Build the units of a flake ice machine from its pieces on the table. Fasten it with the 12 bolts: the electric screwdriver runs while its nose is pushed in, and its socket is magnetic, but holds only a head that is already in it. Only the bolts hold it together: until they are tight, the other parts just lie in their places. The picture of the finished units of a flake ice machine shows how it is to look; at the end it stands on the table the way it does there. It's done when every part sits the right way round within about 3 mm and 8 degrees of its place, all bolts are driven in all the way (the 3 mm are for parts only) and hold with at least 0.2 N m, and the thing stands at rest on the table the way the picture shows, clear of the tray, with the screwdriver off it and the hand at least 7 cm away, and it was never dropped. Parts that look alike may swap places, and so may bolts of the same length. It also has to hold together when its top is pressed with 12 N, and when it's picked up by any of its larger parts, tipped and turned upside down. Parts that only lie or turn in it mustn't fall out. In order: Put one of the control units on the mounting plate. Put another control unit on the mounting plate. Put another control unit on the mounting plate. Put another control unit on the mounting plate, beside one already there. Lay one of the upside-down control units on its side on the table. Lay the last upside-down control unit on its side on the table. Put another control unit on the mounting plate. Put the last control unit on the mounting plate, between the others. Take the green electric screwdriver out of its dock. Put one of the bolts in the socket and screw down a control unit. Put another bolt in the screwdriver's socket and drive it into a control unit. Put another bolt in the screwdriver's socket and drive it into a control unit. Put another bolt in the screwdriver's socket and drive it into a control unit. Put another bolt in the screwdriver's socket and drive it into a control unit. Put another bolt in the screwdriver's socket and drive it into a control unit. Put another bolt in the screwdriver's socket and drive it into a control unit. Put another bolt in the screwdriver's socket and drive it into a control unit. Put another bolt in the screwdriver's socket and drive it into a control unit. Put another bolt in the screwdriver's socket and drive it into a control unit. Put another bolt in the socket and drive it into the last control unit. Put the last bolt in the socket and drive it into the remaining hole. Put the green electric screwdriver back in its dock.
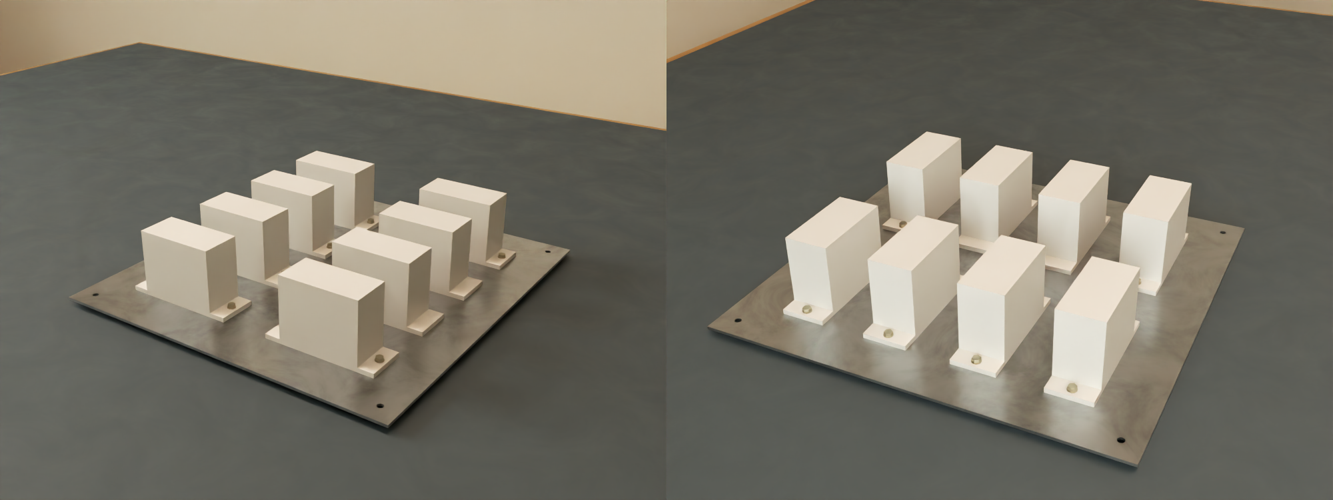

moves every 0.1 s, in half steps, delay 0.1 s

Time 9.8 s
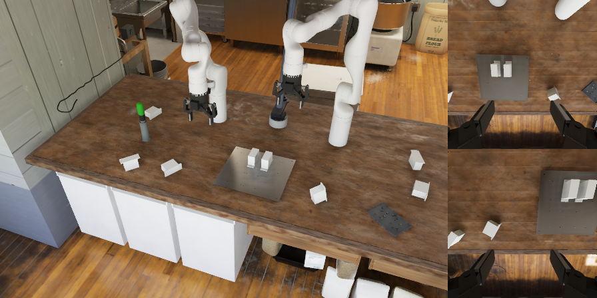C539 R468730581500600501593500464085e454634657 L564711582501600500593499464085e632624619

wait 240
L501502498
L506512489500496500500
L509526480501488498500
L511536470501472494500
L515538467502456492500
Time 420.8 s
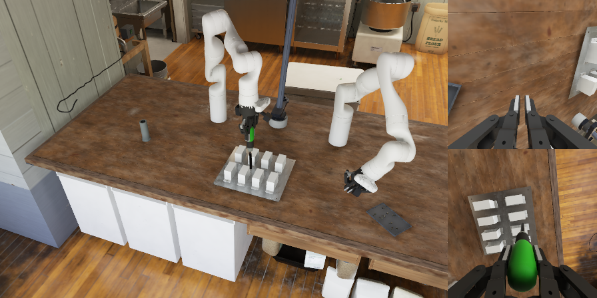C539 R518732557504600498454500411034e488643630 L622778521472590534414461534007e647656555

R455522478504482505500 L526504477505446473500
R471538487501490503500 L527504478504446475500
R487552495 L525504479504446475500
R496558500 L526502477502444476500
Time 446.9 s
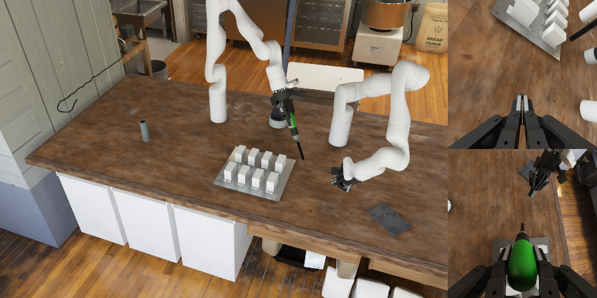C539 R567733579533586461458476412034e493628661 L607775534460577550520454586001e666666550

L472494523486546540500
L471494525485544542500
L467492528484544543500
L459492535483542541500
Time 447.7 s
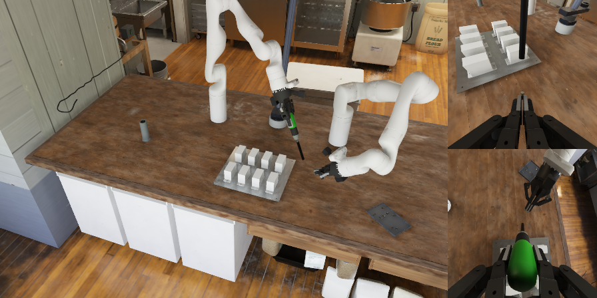C539 R567733579532586461458476412034e493628661 L590773550454565560578498562001e672674547

L470496536
L481498524
L490498510
hold
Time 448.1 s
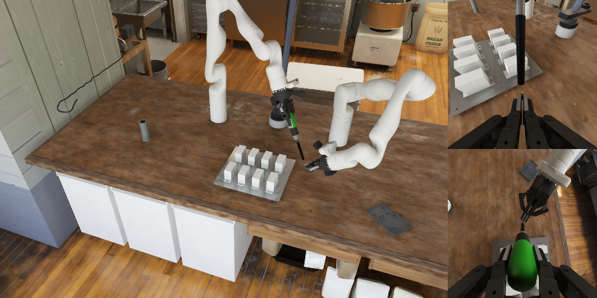C539 R567733579532586461458476412034e493628661 L584772556453565560578499562001e670672548

hold
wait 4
L500500500498500499500
hold
hold
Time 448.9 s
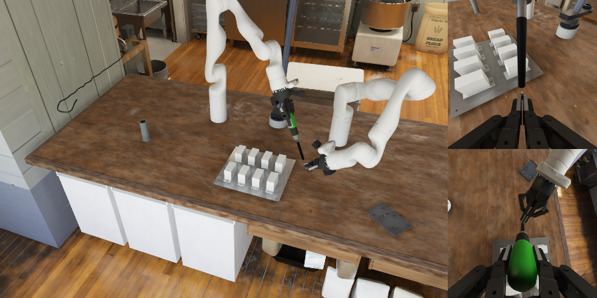C539 R566733579532586461458476412034e493628661 L584772557454566559578499562001e670671548

hold
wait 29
R501500498
R504504497
R505508496
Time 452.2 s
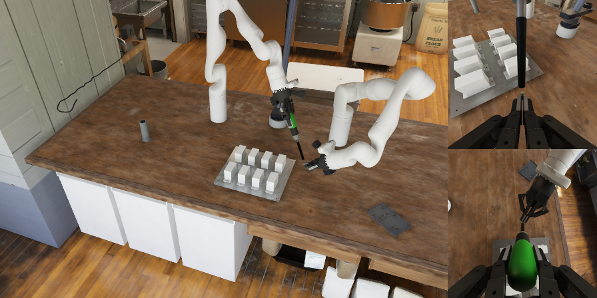C539 R567733579532586461458476412034e493628660 L584772557454566559578499562001e670671548

R505510496
R505508496
R506508497
R504504497503508495500
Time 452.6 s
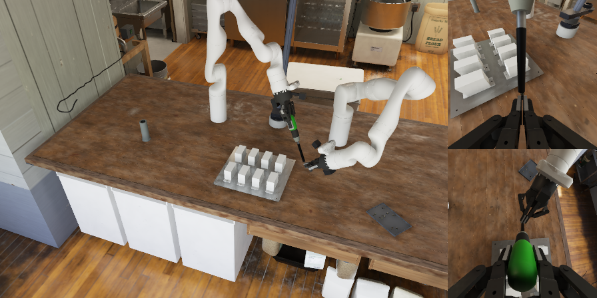C539 R568735578532586461458476412034e495629658 L584772557454566559578499562001e670671548

R501504498507520490500 L502498501
R500502500509528487500
R500500500511530488500
R500500500512532486500
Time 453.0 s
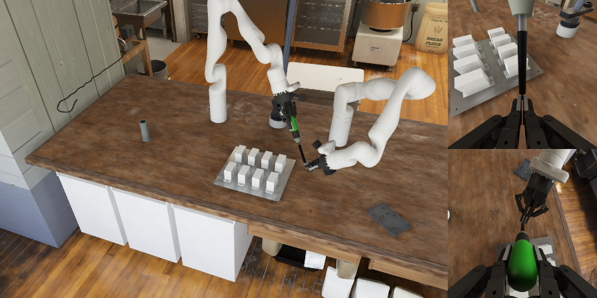C539 R568736578533586461444484419034e496628659 L585772556454566559578499562001e670671548

R500502500512532486500
R499502502509532487500
R499500502511530488500
R500500500512532486500
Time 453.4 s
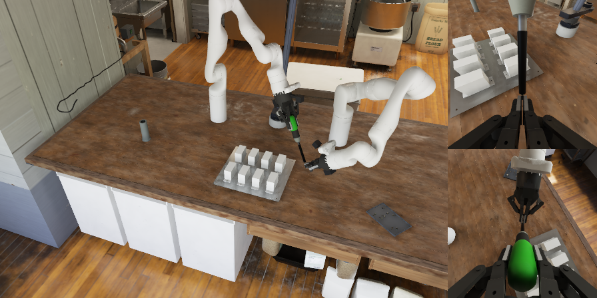C539 R569735579533586460426497433034e497628661 L585772557454566559578499562001e670671548

R500500500512532486500
R500500500511530488500
R500500500511530488500
R500500500512532486500
